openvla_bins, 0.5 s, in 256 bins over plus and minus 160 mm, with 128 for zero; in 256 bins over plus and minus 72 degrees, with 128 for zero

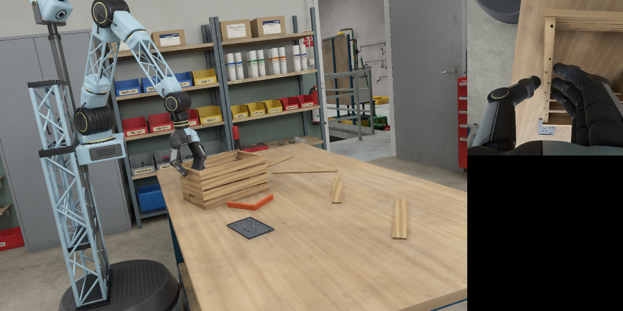R -181 61 1518, 13 97 21, 86 -22 46, 21, tips 0 -21 175, 30 23 178, 0 24 178, -30 25 178. Base. Camera 1250, -13 -97 -20

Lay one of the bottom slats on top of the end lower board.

128 128 128 128 128 128 61 128 127 129 128 129 128 128 129 128 128 127 128 128 128 128
